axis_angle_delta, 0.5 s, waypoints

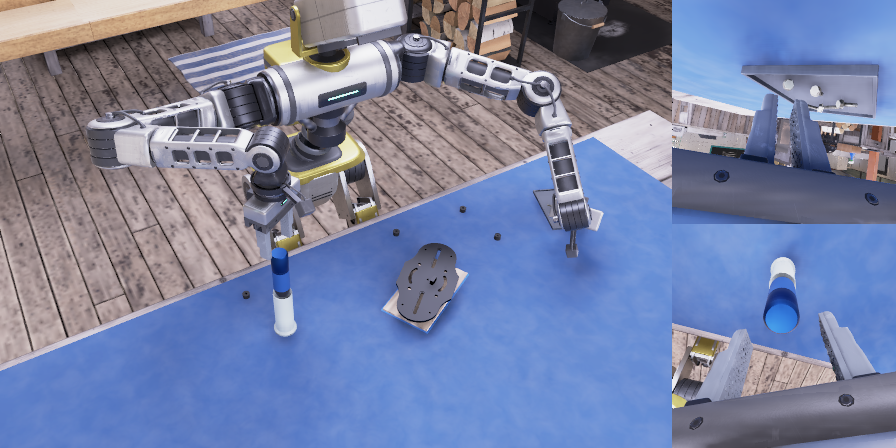R 358 -279 1014, 0 0 -100, 51 -86 0, 58. L 411 493 792, -44 67 -60, -83 -55 0, 13. Base. Camera 1171 -601 1854, -65 36 -68, 48 88 0

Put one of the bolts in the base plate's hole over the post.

right position: 0.0 0.0 0.0
left position: 0.1 0.0 -1.3; rotation: 0.00 0.00 1.00 0.5
base: 0.0 0.0 0.0
